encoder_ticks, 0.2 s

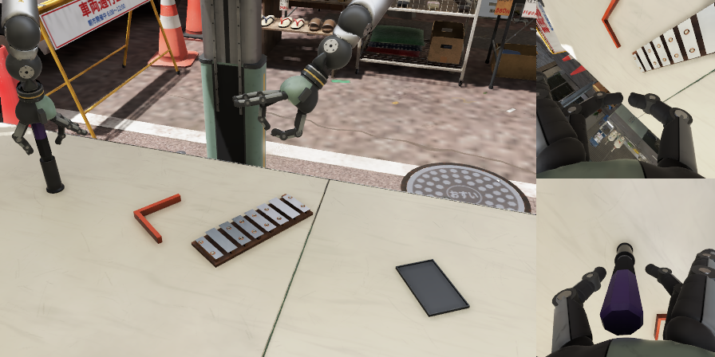R joints 88 25 -126 68 -64 10 -12, 575 -282 145, -10 -12 -99, -84 54 2, 57, tips 0 -38 145, 23 99 133, 0 37 146, -23 103 129. L joints 44 82 -70 109 -26 6 37, 531 323 255, 49 -52 -70, -11 76 -64, 6, tips 0 13 129, 23 -103 129, 0 -11 130, -23 -100 132. Torso joints 884. Base. Camera 1512 609 808, -80 -23 -56, -28 96 1
3044,2336,617,2827,1323,2160,1917,57,0,-38,145,23,99,133,0,37,146,-23,103,129,2552,2979,1248,3291,1753,2113,2473,6,0,13,129,23,-103,129,0,-11,130,-23,-100,132,884,0,0,2048

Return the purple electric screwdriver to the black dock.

3073,2346,627,2854,1297,2165,1923,57,0,-38,145,23,103,129,0,36,146,-23,103,130,2551,2980,1247,3292,1753,2113,2473,6,0,12,129,23,-102,129,0,-11,130,-23,-103,128,884,0,0,2048
